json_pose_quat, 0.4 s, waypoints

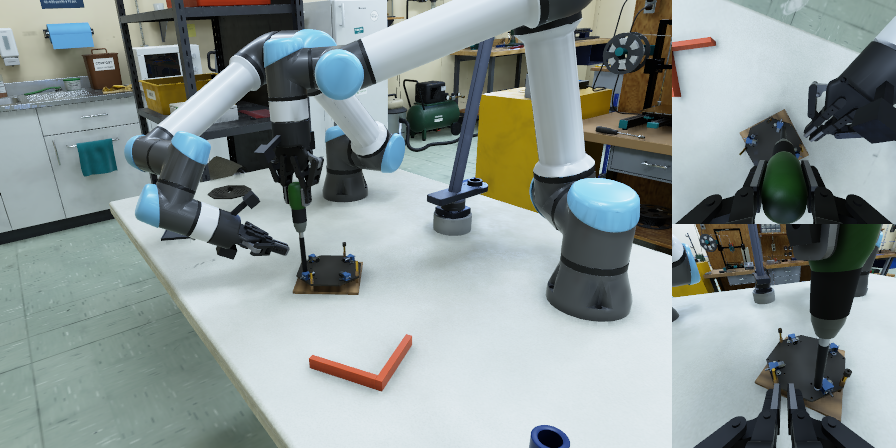R 501 -39 842, -84 21 -50, 27 96 -5, 7. L 466 8 970, 1 5 -100, 37 -93 -5, 36. Camera 917 860 1295, -50 -78 -38, -83 55 -5
{"right": {"position": [0.501, -0.039, 0.842], "rotation": [0.496, -0.129, -0.857, -0.045], "gripper": 0.007}, "left": {"position": [0.466, 0.008, 0.970], "rotation": [0.025, -0.981, -0.190, -0.011], "gripper": 0.036}}

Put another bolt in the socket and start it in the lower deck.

{"right": {"position": [0.518, -0.101, 0.843], "rotation": [0.397, 0.054, -0.915, 0.056], "gripper": 0.008}, "left": {"position": [0.466, 0.008, 1.016], "gripper": 0.026}}
